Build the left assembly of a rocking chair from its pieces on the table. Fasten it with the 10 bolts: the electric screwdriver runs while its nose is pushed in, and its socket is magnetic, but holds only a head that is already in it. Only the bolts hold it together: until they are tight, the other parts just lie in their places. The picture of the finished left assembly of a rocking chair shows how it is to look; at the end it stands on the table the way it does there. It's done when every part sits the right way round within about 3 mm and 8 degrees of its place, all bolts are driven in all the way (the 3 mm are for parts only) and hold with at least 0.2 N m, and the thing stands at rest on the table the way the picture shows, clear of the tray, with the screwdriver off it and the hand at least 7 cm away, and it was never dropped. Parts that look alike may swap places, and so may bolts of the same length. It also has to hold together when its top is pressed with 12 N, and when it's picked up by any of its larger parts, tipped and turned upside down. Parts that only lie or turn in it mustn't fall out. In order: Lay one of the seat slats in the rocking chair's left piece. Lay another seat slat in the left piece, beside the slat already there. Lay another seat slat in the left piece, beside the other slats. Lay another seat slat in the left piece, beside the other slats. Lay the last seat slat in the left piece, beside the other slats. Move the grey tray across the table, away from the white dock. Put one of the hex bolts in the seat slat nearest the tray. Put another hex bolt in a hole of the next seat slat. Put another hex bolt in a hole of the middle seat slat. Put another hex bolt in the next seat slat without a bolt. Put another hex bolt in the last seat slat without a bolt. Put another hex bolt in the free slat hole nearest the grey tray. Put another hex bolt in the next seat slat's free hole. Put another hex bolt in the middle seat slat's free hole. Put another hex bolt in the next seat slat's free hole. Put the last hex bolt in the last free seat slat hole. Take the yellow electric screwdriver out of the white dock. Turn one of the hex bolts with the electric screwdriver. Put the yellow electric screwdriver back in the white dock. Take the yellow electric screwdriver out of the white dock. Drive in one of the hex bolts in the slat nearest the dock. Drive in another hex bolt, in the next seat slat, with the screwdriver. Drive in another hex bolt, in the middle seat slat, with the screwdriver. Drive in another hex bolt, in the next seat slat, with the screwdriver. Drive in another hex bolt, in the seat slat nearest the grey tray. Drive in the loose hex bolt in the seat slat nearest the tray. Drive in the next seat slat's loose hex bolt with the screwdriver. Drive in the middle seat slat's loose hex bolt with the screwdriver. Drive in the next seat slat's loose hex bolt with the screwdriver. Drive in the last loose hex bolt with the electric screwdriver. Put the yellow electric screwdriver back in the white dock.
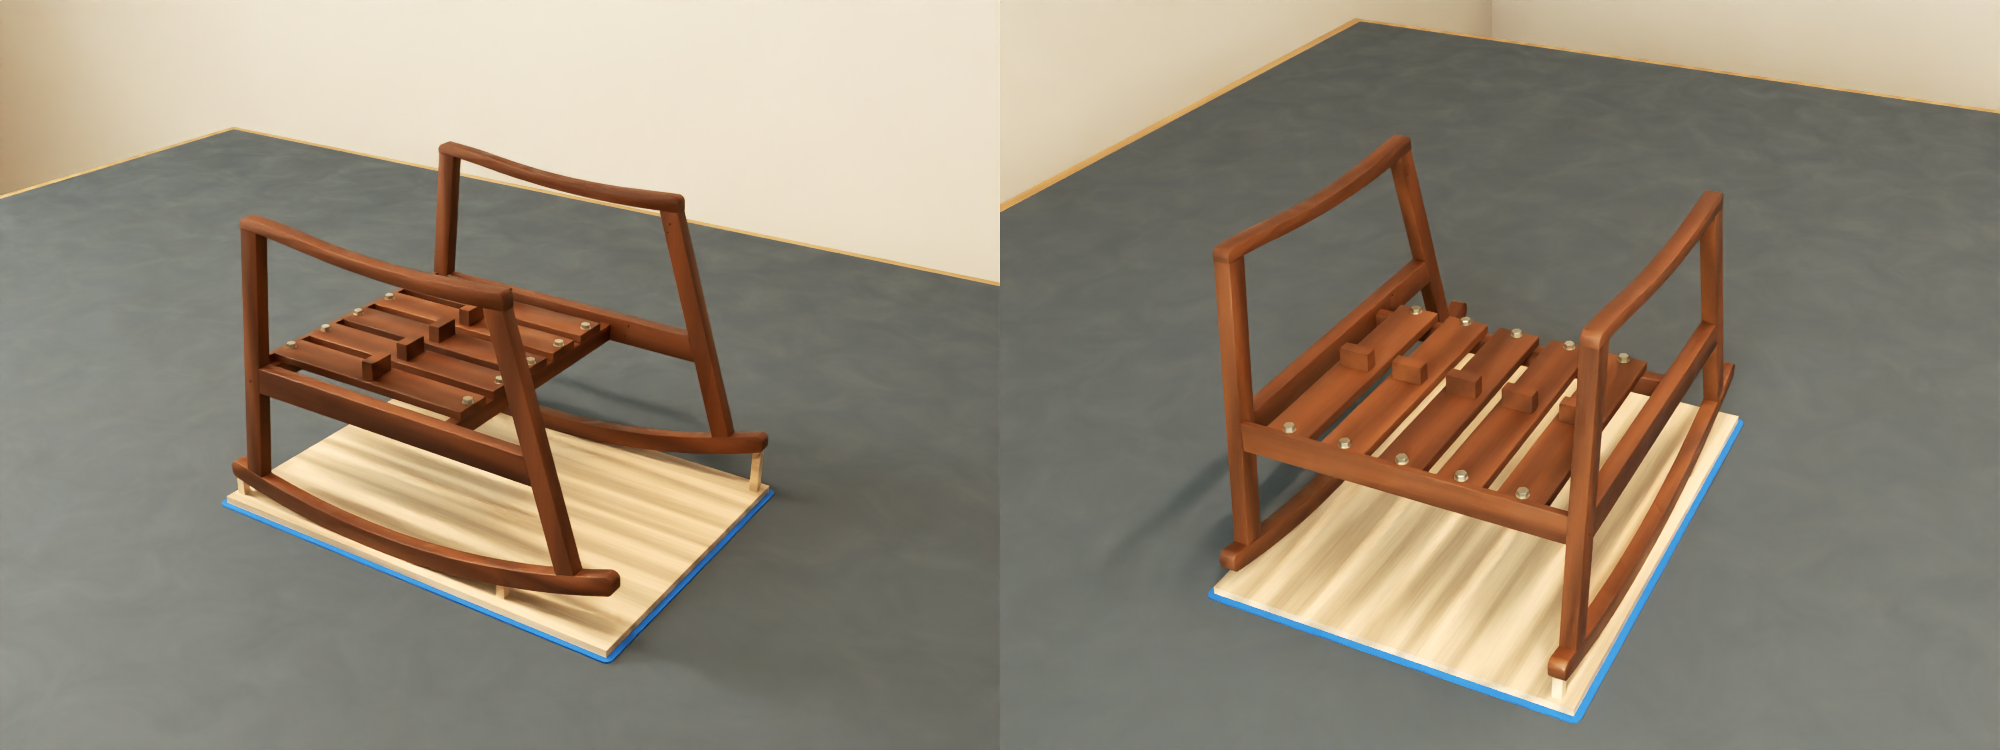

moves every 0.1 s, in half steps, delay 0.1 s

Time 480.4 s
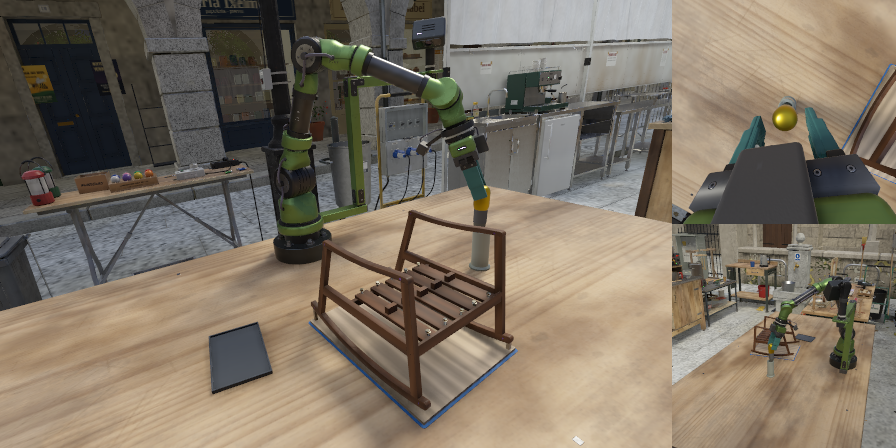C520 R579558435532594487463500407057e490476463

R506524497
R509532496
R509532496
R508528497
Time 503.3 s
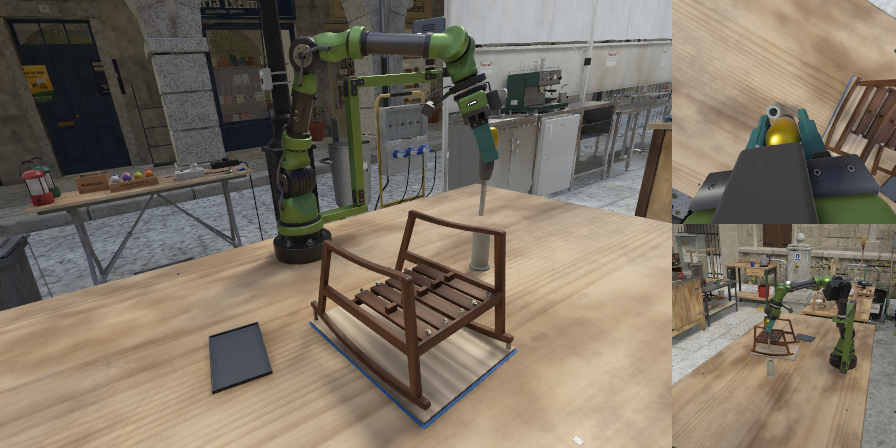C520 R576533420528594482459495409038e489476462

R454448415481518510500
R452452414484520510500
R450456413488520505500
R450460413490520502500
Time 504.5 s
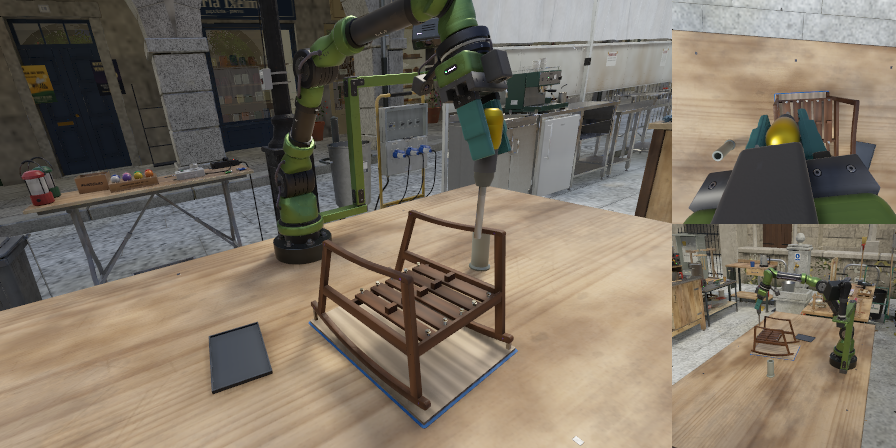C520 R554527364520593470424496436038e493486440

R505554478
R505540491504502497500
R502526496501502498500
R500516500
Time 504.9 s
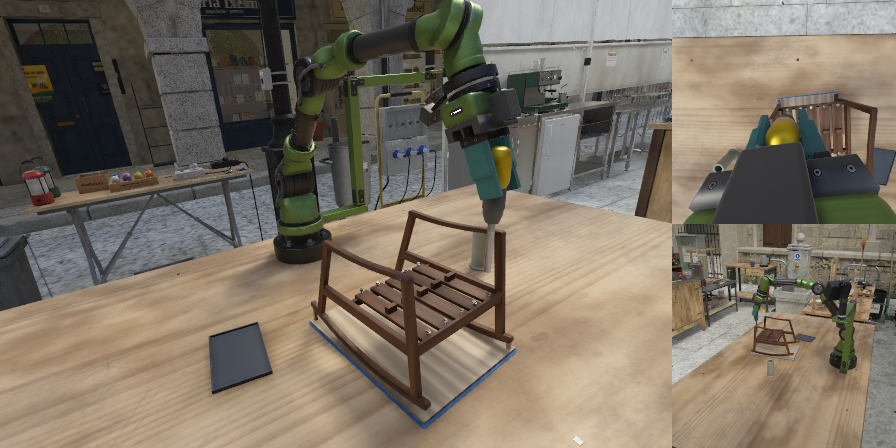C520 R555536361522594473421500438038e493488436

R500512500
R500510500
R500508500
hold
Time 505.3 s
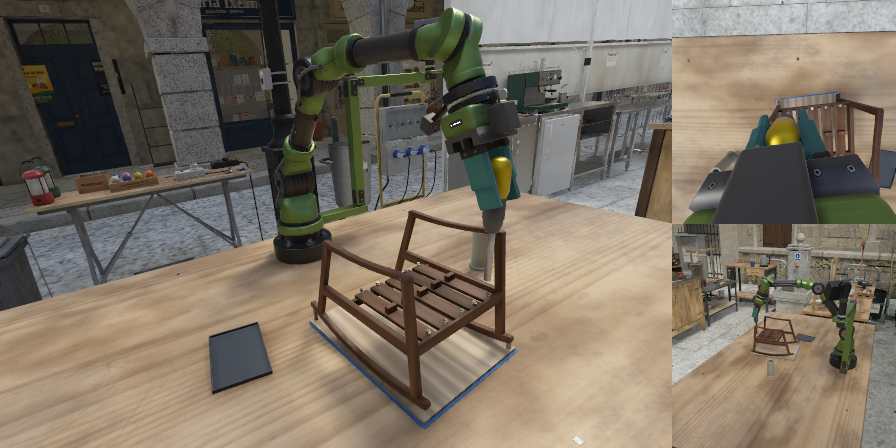C520 R555539360522594473421500438038e493488436

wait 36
R500496500
R500490500499500497500
R502486501
R502488501
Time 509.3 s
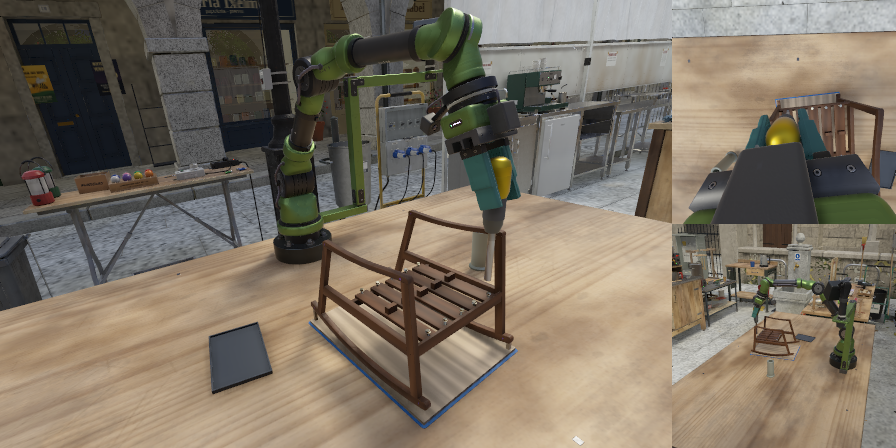C520 R555538360523593472421501438038e493488437

R500490500
hold
R500496500498500499500
R500496500
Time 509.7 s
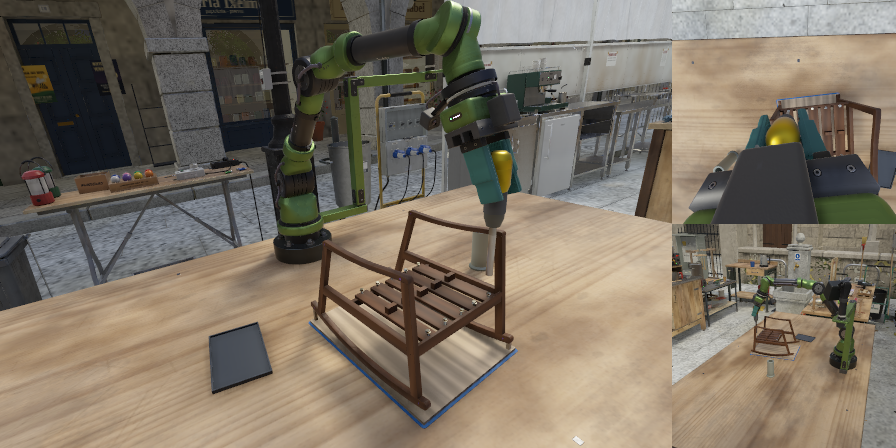C520 R555536360523593472421501438038e493487437

R500496500
R500496500
hold
hold
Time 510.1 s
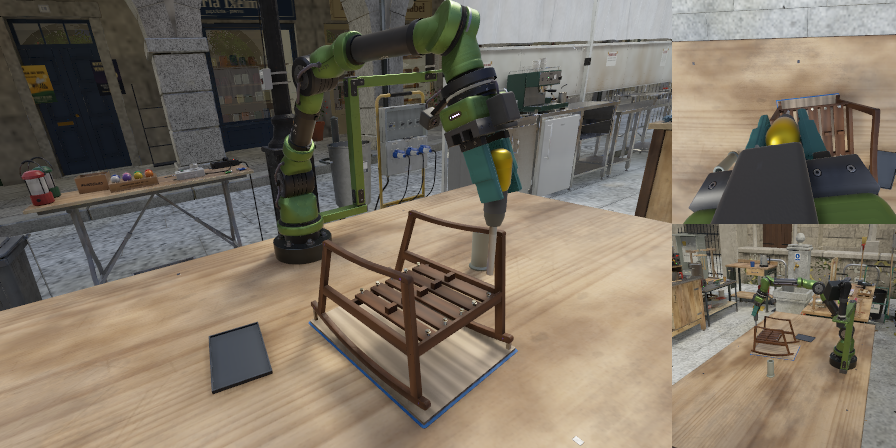C520 R555536360523593472421501438038e493487437

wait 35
R500508500
R502518501
R502524501
R500522500
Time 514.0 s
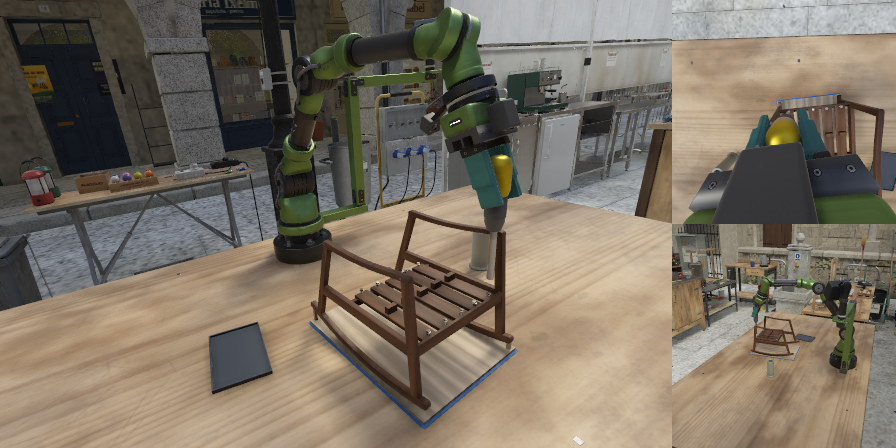C520 R555539361523593472421501438038e493487437

R500518500
R500514500
R500512500
R500508500
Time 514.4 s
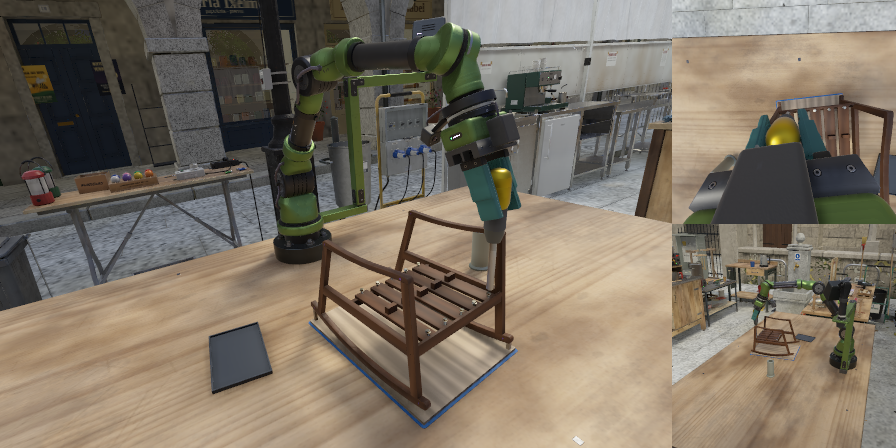C520 R555543360523593471421501438038e492487437

R500504500
R500504500
hold
hold
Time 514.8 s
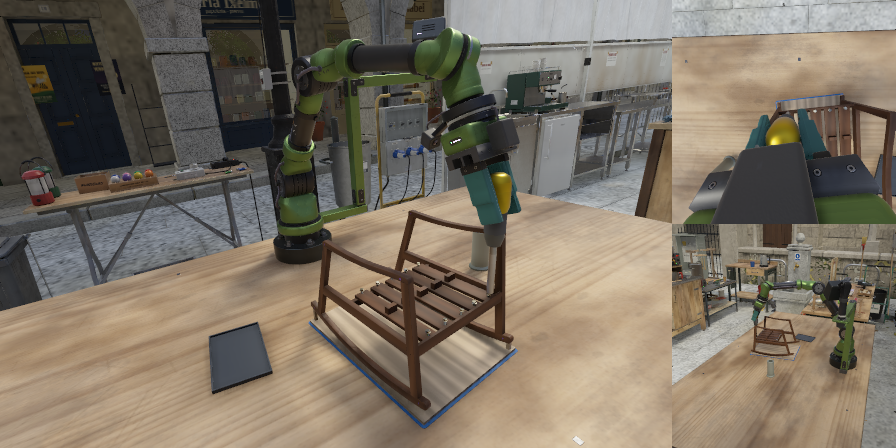C520 R555544360523593471421501438038e492488437

hold
hold
hold
hold
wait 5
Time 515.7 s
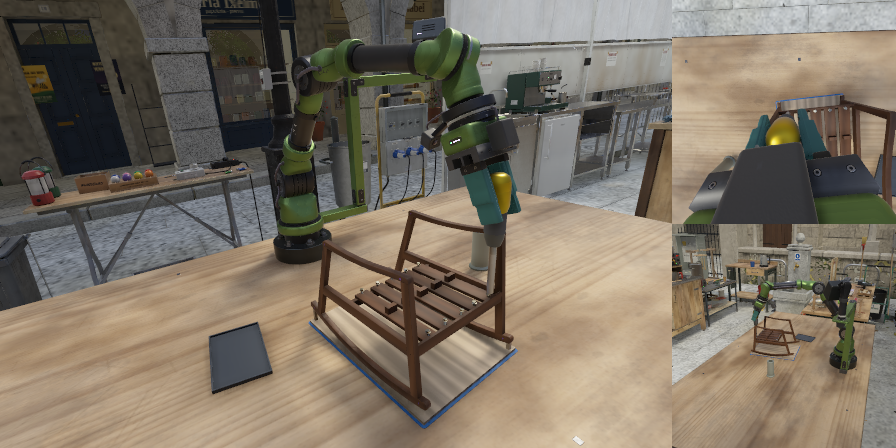C520 R555544360523593471421501438038e492487437

hold
hold
hold
hold
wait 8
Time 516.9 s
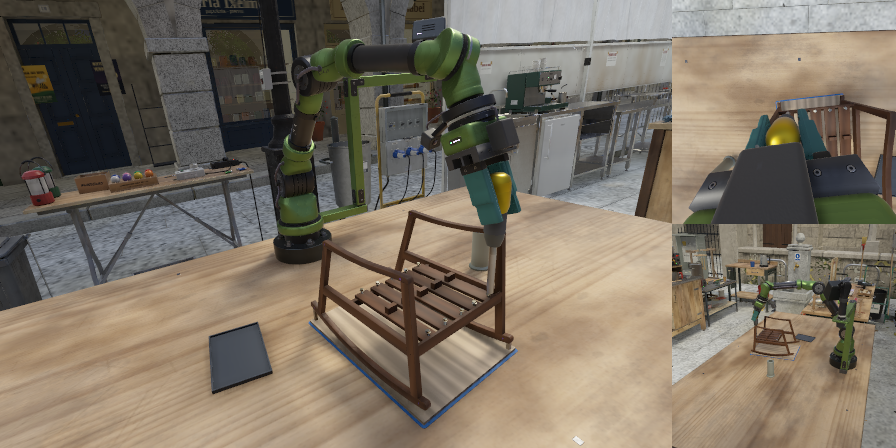C520 R555544360523593471421501438038e492487437

hold
hold
hold
hold
hold
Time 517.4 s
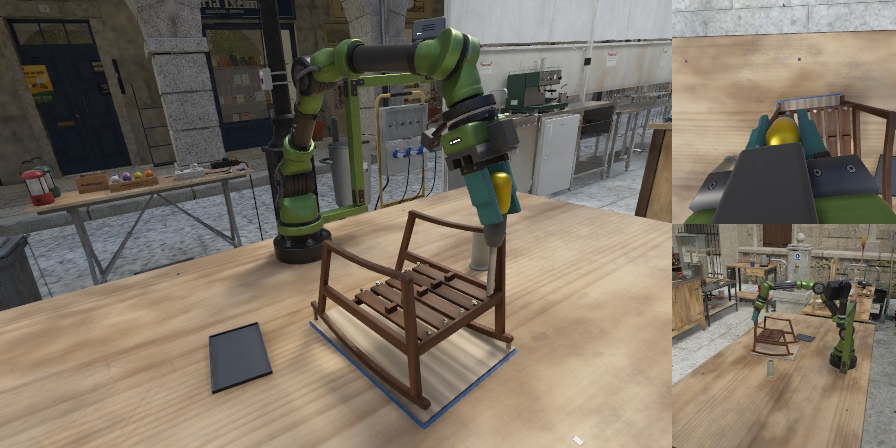C520 R555544360523593471421501438038e492487437

hold
hold
hold
hold
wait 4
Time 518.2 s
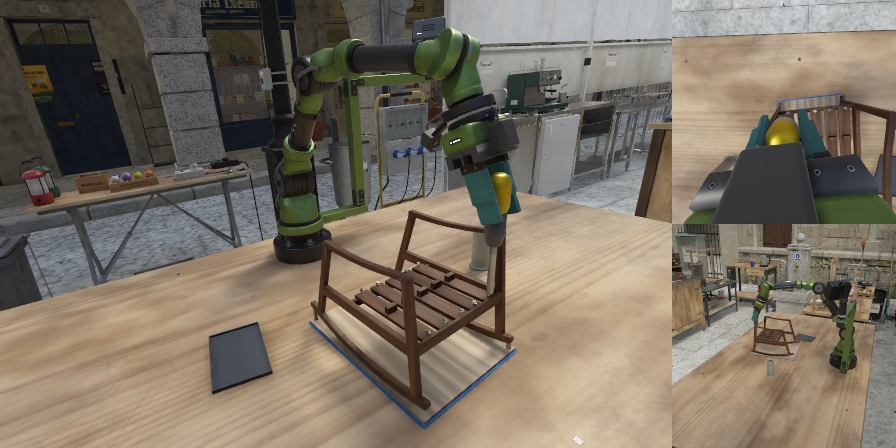C520 R555544360523593471421501438038e492487437

hold
hold
hold
R498496499
R498492499
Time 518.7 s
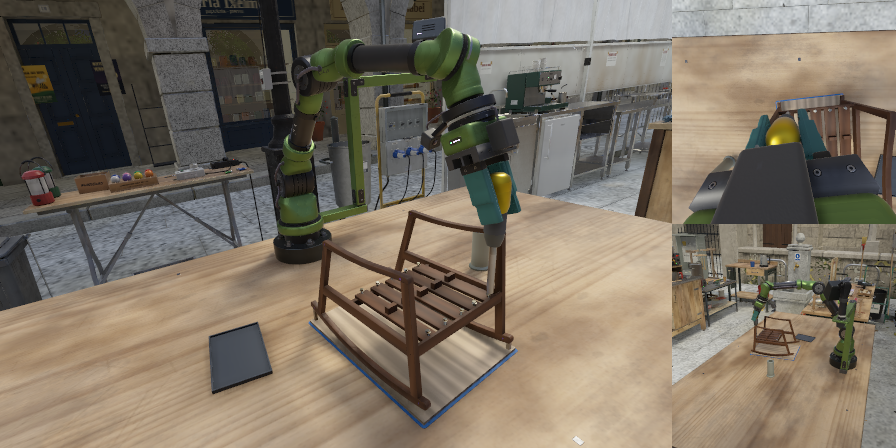C520 R555544360523593471421501438038e492487437

hold
R498494499
hold
R500498500
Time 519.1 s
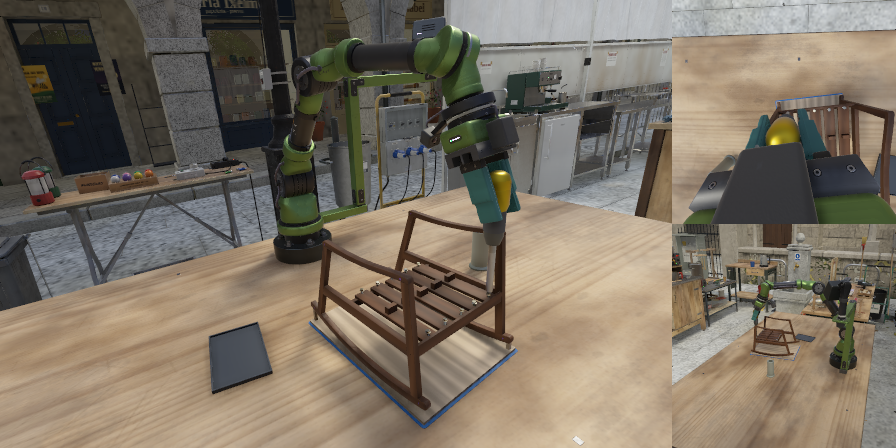C520 R555543360523593472421501438038e492487436

R500502500
R499504502
R499504502
R500502500
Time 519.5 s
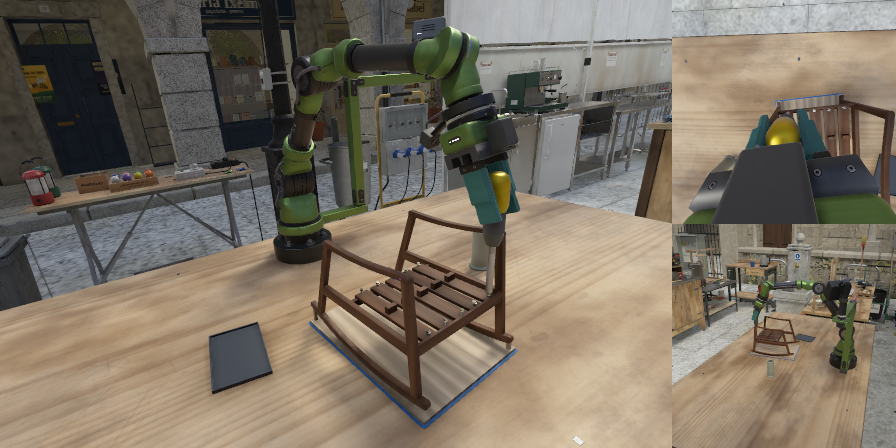C520 R555544360523593472421501438038e492487437

R501502498
hold
R500502500
hold
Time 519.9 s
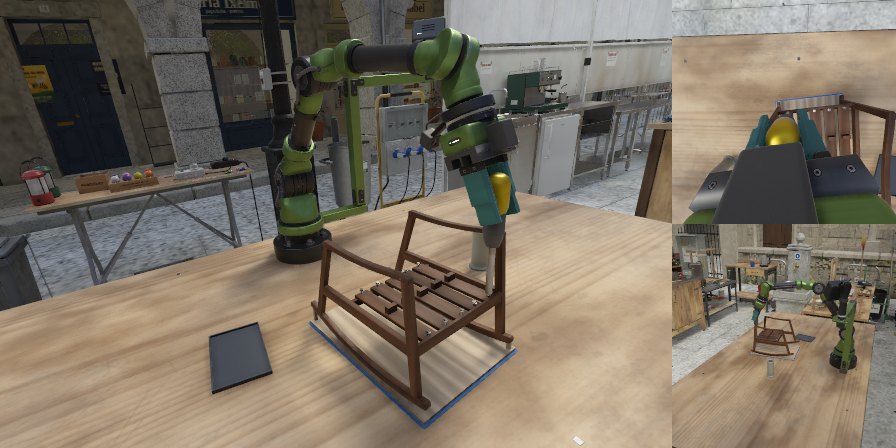C520 R555544360523593472421501438038e492487436

hold
hold
hold
hold
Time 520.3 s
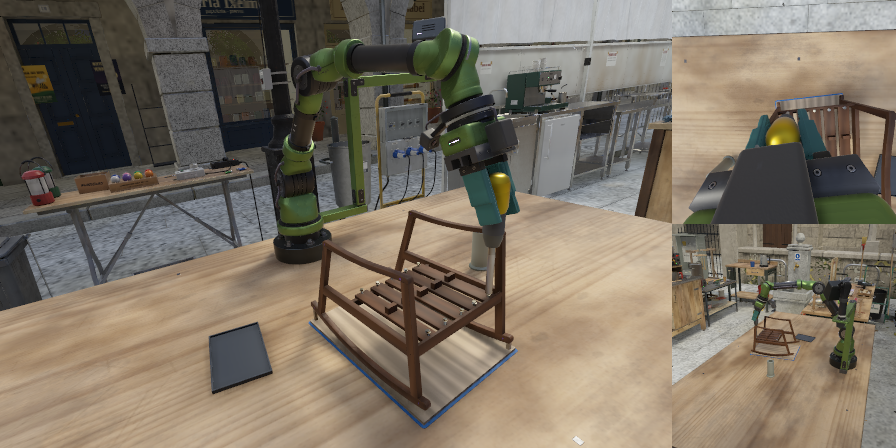C520 R555544360523593471421501438038e492487437

hold
hold
R500504500
R500508500
R500512500
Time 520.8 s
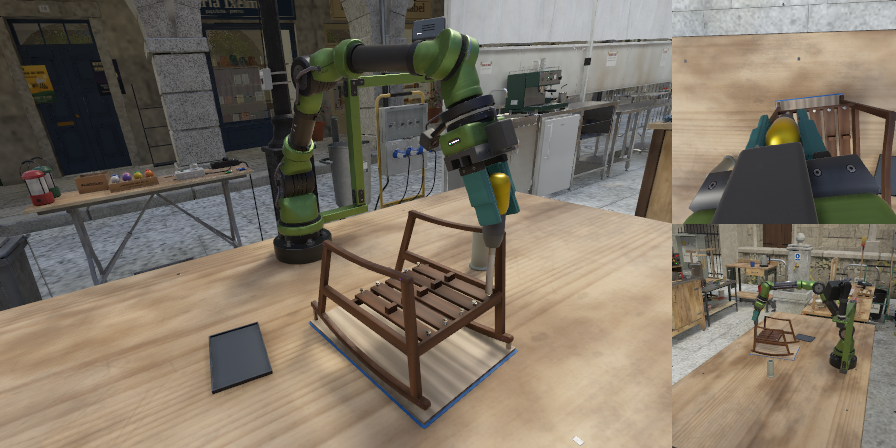C520 R555544360523593471421501438038e492487437

R500514500
R500514500
R500514500
hold
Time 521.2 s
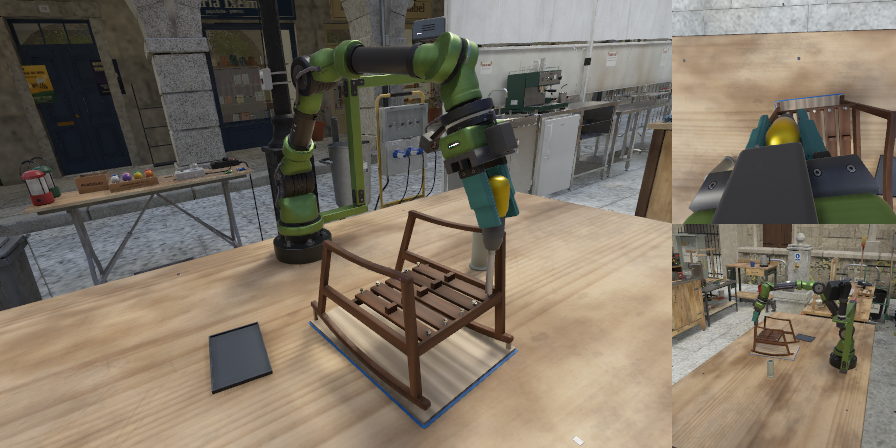C520 R555545360523593471421501438038e492487437

hold
R500510500
hold
R500512500
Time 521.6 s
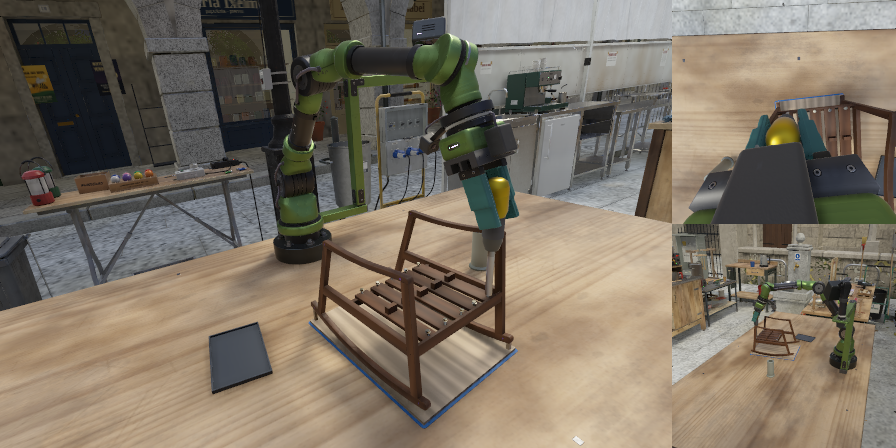C520 R555545360523593471421501438038e492487437

hold
hold
hold
hold
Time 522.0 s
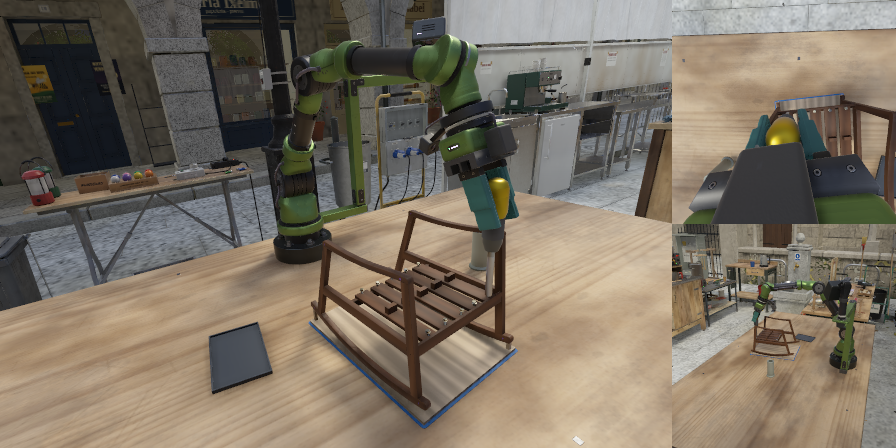C520 R555546360523593471421501438038e492487437

hold
hold
R500512500
hold
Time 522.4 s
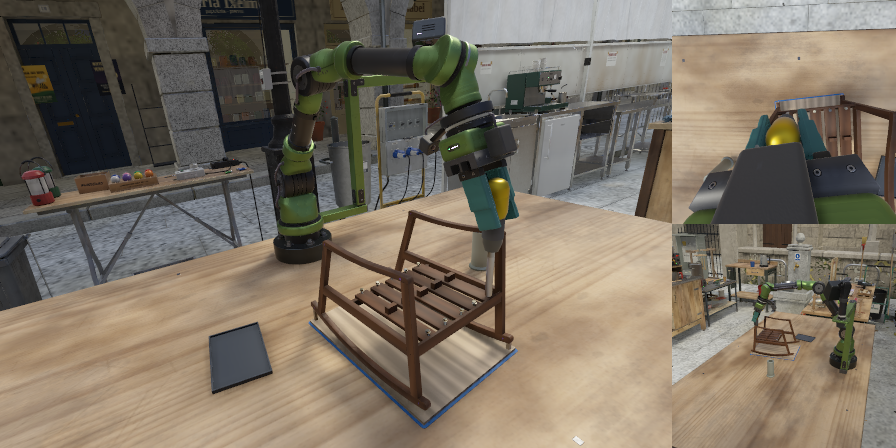C520 R555546360523593471421501438038e492487437

hold
hold
hold
R500512500
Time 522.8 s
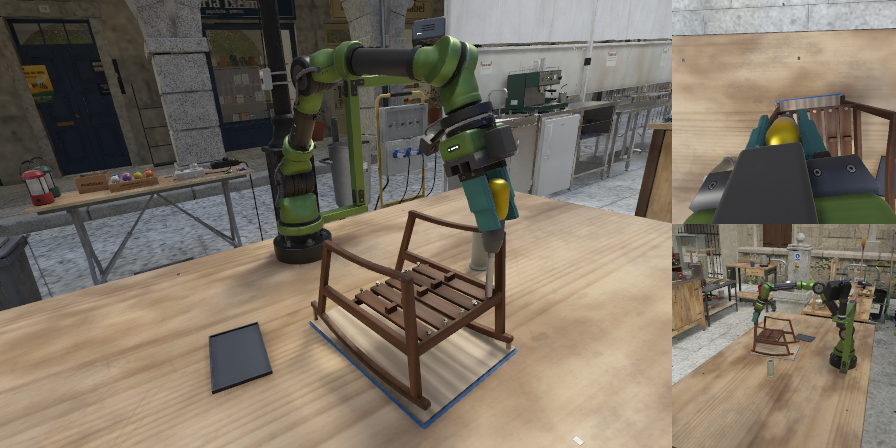C520 R555546360523593471421501438038e492487437

hold
hold
hold
hold
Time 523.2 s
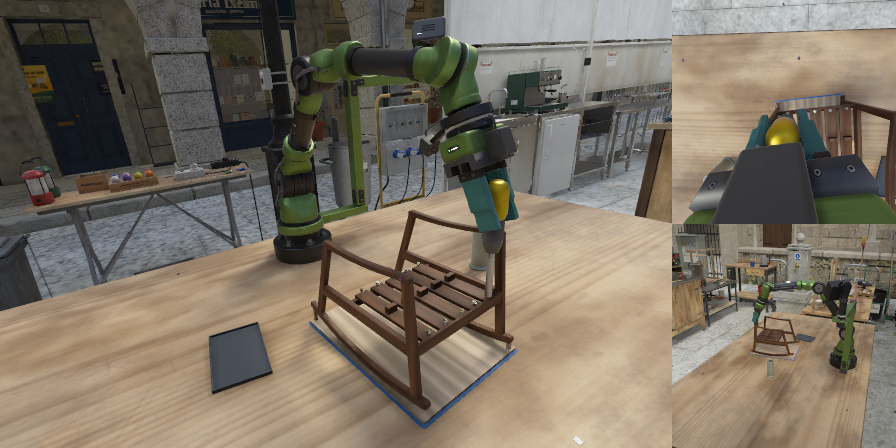C520 R555546360523593471421501438038e492487437

hold
hold
R499510502
hold
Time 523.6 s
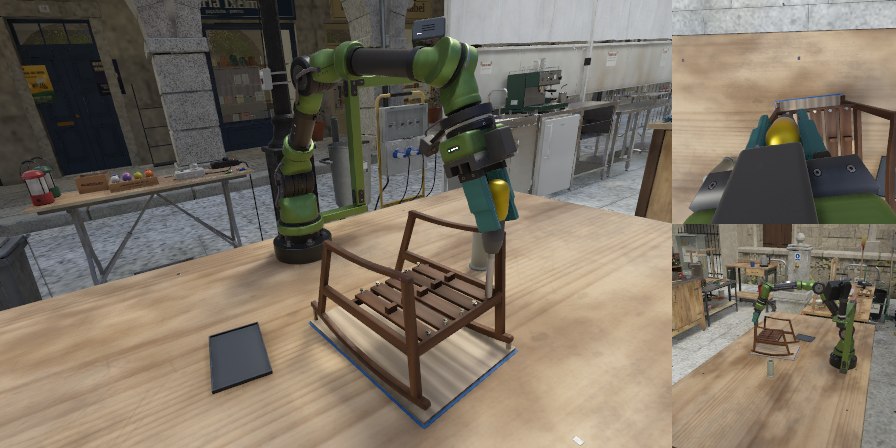C520 R555546360523593471421501438038e492487437

R500510500
hold
hold
hold
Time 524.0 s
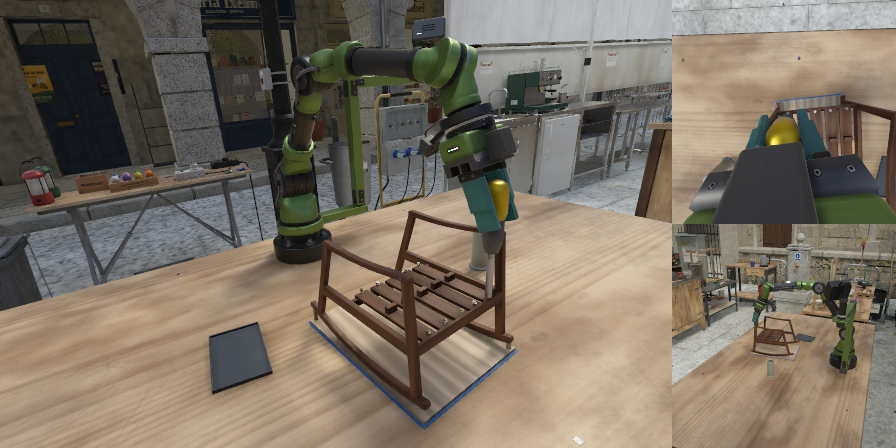C520 R555546360523593471422501438038e492487437

R500512500
hold
R500512500
R500512500
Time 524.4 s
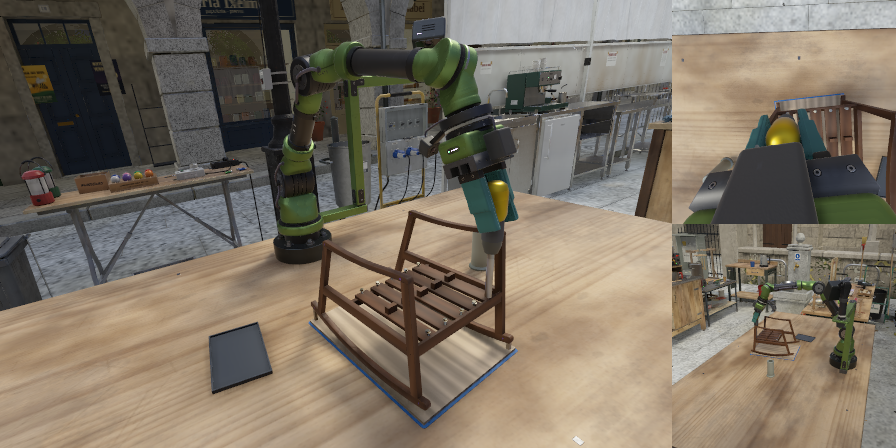C520 R555546360523593471421501438038e492487437

hold
R500510500
R502504501
R502500501
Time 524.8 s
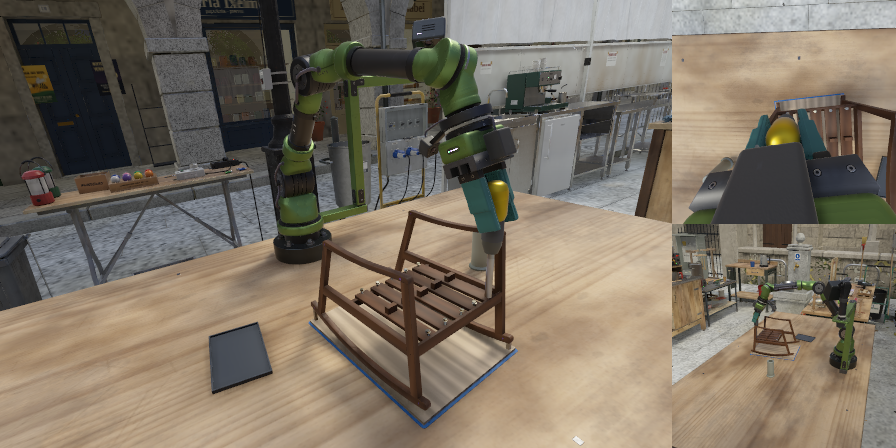C520 R555546360523593471421501438038e492487437

R500498500
R500502500
R500510500
R500514500
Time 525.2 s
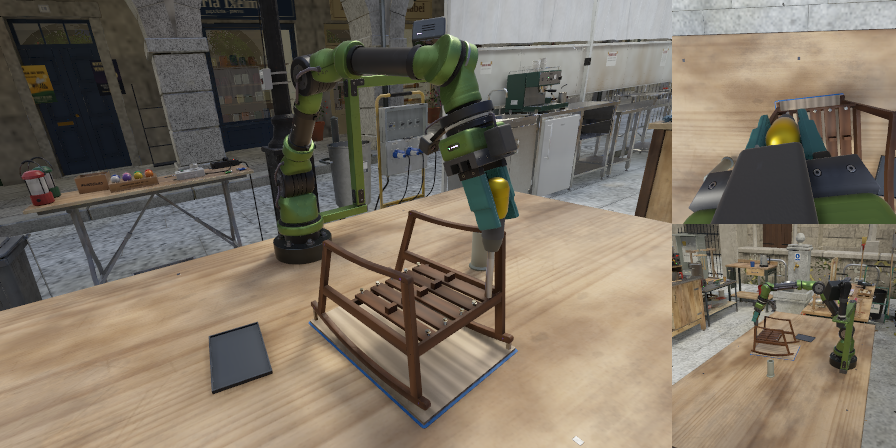C520 R555546360523593471421501438038e492487437

R500516500
R500516500
hold
R500514500
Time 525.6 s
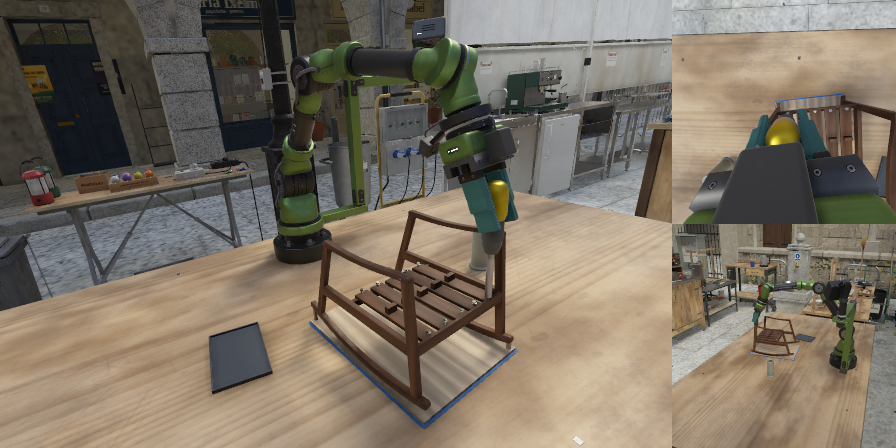C520 R555546360523593471421501438038e492487437

hold
hold
hold
hold
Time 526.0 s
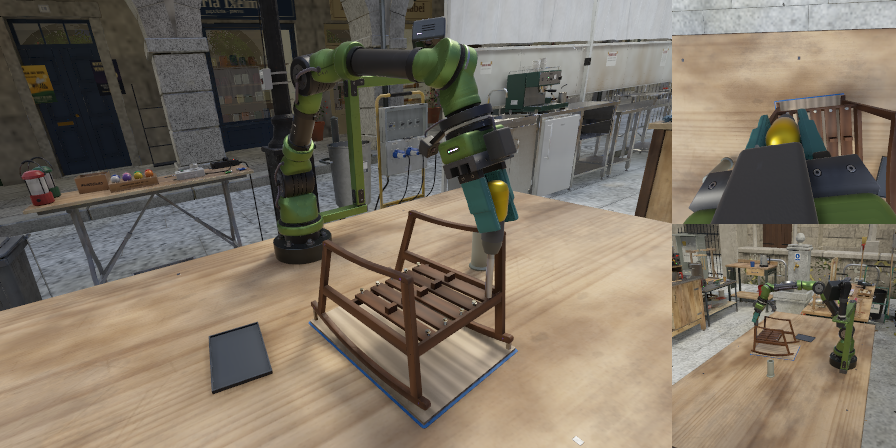C520 R555546360523593471421501438038e492487437

hold
hold
hold
hold
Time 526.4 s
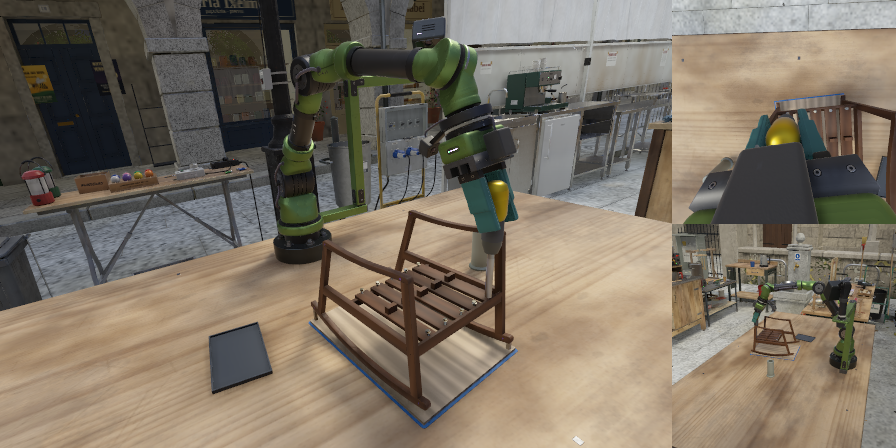C520 R555546360523593471421501438038e492487437

hold
hold
hold
hold
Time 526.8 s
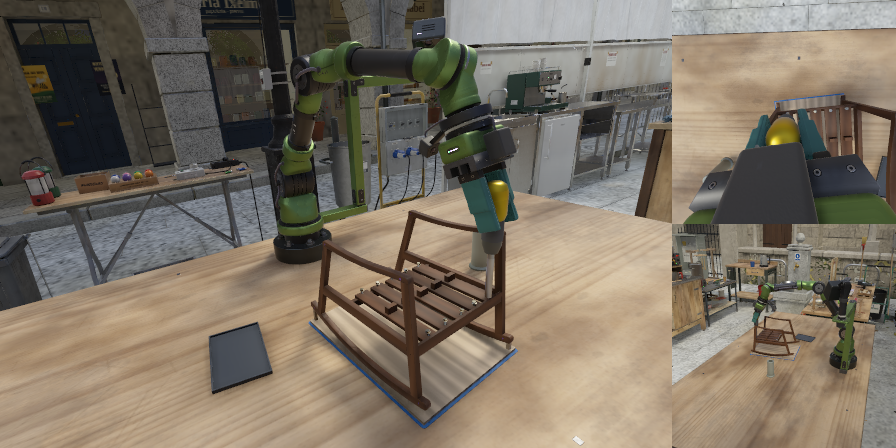C520 R555546360523593471421501438038e492487437

hold
hold
hold
hold
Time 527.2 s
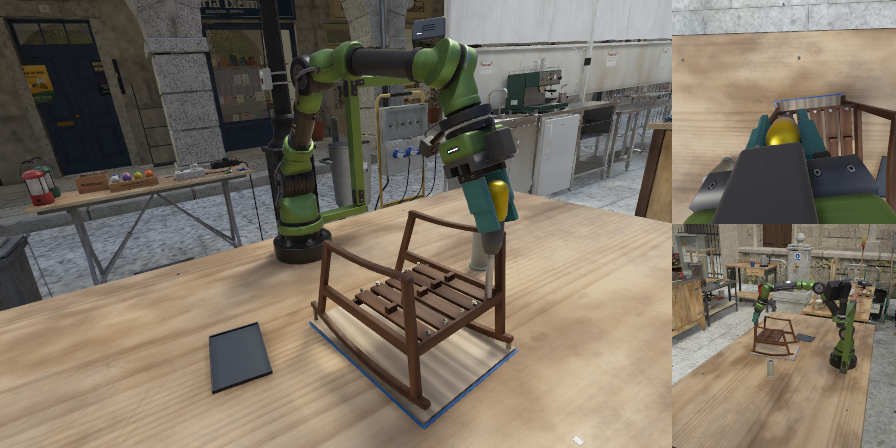C520 R555546360523593471421501438038e492487437

hold
hold
hold
hold
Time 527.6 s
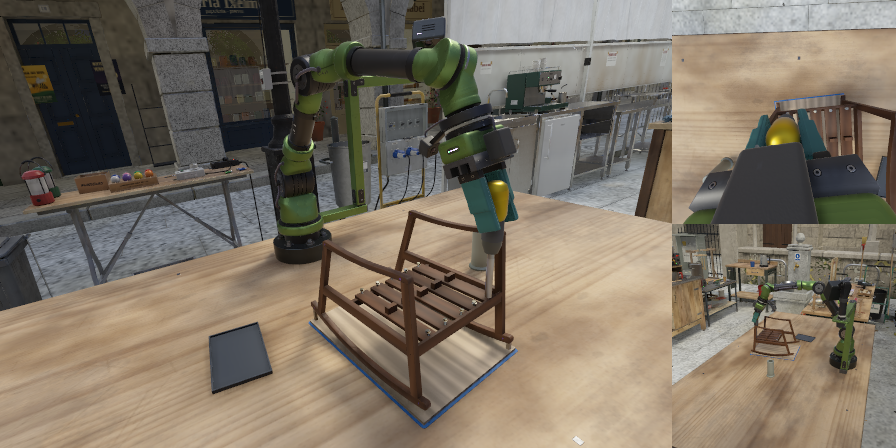C520 R555546360523593471421501438038e492487437

hold
hold
hold
hold
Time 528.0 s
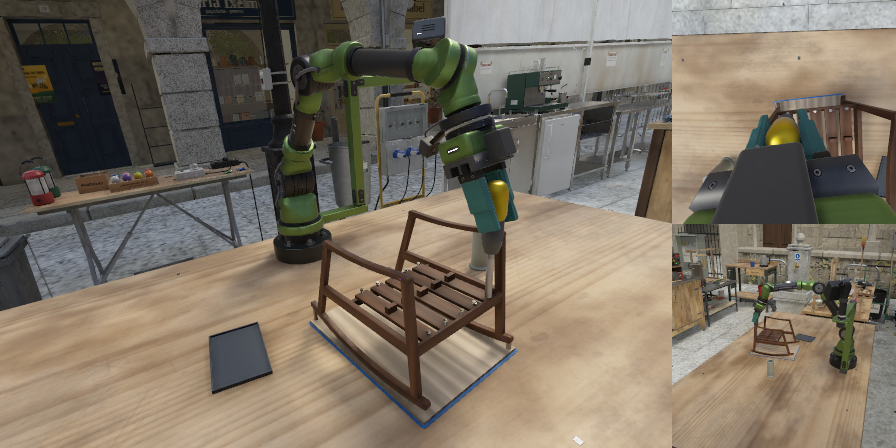C520 R555546360523593471421501438038e492487437

hold
hold
hold
hold
